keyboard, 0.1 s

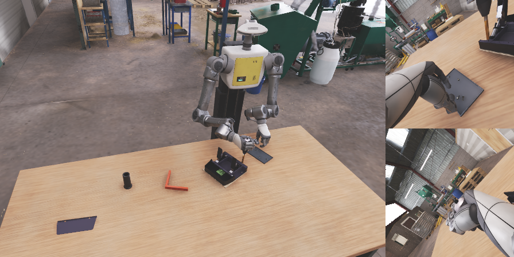R 416 913 1144, 100 -1 -7, -7 -2 -100, 0, tips 22 61 116, 21 38 76, 6 37 76, -10 33 70. L 494 1078 1327, -8 100 -3, -40 0 92, 7, tips 17 -34 122, 19 -67 123, 7 -47 80, -11 -43 71. Base. Camera 1892, 2 58 81, 100 -4 0

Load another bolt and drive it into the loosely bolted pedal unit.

R> f1 L> x1
